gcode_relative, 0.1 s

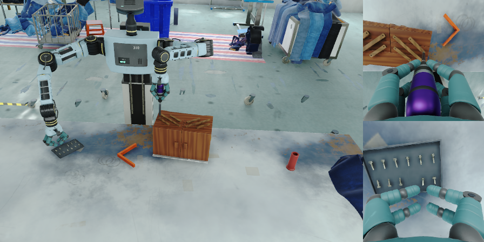R 506 -370 778, 8 8 -99, 68 -74 0, 10, tips 19 -13 109, 19 13 110, -19 13 109, -19 -13 109. L 462 200 1099, 0 -1 -100, -1 -100 1, 10, tips 18 13 130, 19 -13 130, -19 -7 129, -19 7 130. Base. Camera 1777 289 1832, -83 2 -56, -1 100 5

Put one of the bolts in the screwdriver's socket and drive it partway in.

T1 G91 G1 X0.0 Y0.0 Z0.0 A0.0 B0.0 C0.0 S10.0
T2 G91 G1 X-0.1 Y-0.1 Z1.0 A0.0 B0.0 C0.0 S0.0
T2 M100 (middle) 0.0 0.0 -0.9
